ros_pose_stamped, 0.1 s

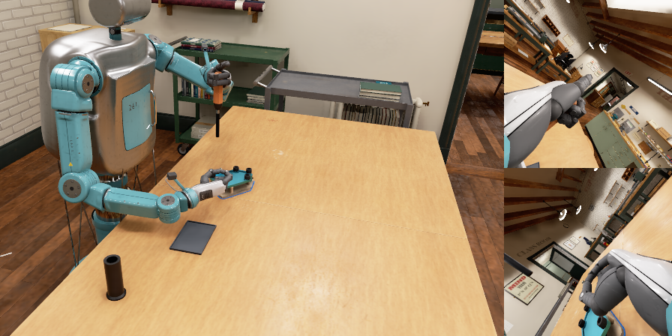R 478 -104 138, -3 98 19, 100 3 1, 0, tips 18 41 105, 19 53 107, 7 45 62. L 433 -127 434, -25 -96 9, -97 25 -1, 0, tips 64 -96 80, 22 -37 61, 5 -35 58. Base. Camera 862 -1297 783, -21 87 -45, 97 25 4
right_pose: {position: {x: 0.4782, y: -0.1039, z: 0.1384}, orientation: {x: -0.442, y: -0.458, z: -0.539, w: 0.552}}
right_gripper: {position: 0.0000}
right_thumb: {thumb_x: 0.0180, thumb_y: 0.0409, thumb_z: 0.1054}
right_index: {index_x: 0.0192, index_y: 0.0529, index_z: 0.1071}
right_middle: {middle_x: 0.0067, middle_y: 0.0455, middle_z: 0.0623}
left_pose: {position: {x: 0.4326, y: -0.1273, z: 0.4342}, orientation: {x: 0.409, y: -0.538, z: 0.453, w: 0.581}}
left_gripper: {position: 0.0000}
left_thumb: {thumb_x: 0.0643, thumb_y: -0.0955, thumb_z: 0.0798}
left_index: {index_x: 0.0225, index_y: -0.0368, index_z: 0.0614}
left_middle: {middle_x: 0.0046, middle_y: -0.0348, middle_z: 0.0576}
base: {forward: 0.0000, left: 0.0000, turn_left: 0.000}

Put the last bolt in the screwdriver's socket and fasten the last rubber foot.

right_pose: {position: {x: 0.4782, y: -0.1041, z: 0.1385}, orientation: {x: -0.452, y: -0.453, z: -0.551, w: 0.536}}
right_gripper: {position: 0.0003}
right_thumb: {thumb_x: 0.0183, thumb_y: 0.0455, thumb_z: 0.1034}
right_index: {index_x: 0.0195, index_y: 0.0485, index_z: 0.1050}
left_pose: {position: {x: 0.4432, y: -0.1437, z: 0.4174}, orientation: {x: 0.420, y: -0.531, z: 0.463, w: 0.572}}
left_thumb: {thumb_x: 0.0640, thumb_y: -0.0957, thumb_z: 0.0799}
left_index: {index_x: 0.0223, index_y: -0.0400, index_z: 0.0588}
left_middle: {middle_x: 0.0052, middle_y: -0.0394, middle_z: 0.0541}
